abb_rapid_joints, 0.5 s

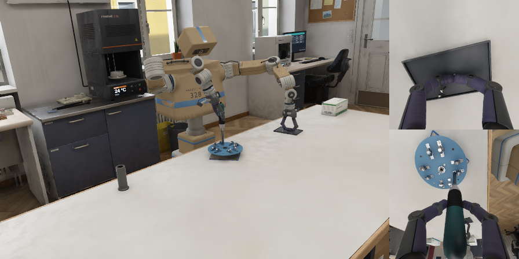R joints 122 35 -100 117 -63 18 19, 387 -129 189, 13 35 -93, -94 35 0, 24, tips 0 -19 145, 0 21 145. L joints 103 35 -124 77 -65 14 -49, 462 356 0, 0 0 -100, 100 -2 0, 0, tips 0 8 129, 0 -6 129. Torso joints 400. Base. Camera 1536 -1216 643, -75 59 -31, 63 77 -7
T_ROB_R: MoveAbsJ [121.9,35.0,-100.1,116.8,-62.6,18.0,19.0], vmax, fine, tool0;
T_ROB_R: g_MoveTo 24.0;
T_ROB_R: Set_thumb [0.0,-19.4,145.4];
T_ROB_R: Set_index [0.0,21.2,145.5];
T_ROB_L: MoveAbsJ [103.3,35.1,-123.7,77.0,-64.7,14.0,-48.6], vmax, fine, tool0;
T_ROB_L: g_MoveTo 0.0;
T_ROB_L: Set_thumb [0.0,8.1,128.8];
T_ROB_L: Set_index [0.0,-6.1,129.5];
Set_torso [400.4];
Set_base [0.0,0.0,0.0];

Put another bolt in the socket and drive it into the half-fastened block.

T_ROB_R: MoveAbsJ [122.0,35.1,-100.0,116.9,-62.6,18.1,19.1], vmax, fine, tool0;
T_ROB_R: g_MoveTo 9.1;
T_ROB_R: Set_thumb [0.0,8.0,132.3];
T_ROB_R: Set_index [0.0,-18.8,122.9];
T_ROB_L: MoveAbsJ [104.8,35.5,-123.3,78.1,-66.0,14.4,-48.4], vmax, fine, tool0;
T_ROB_L: Set_thumb [0.0,5.1,128.2];
T_ROB_L: Set_index [0.0,-2.2,128.5];
Set_base [0.0,-0.1,0.0];
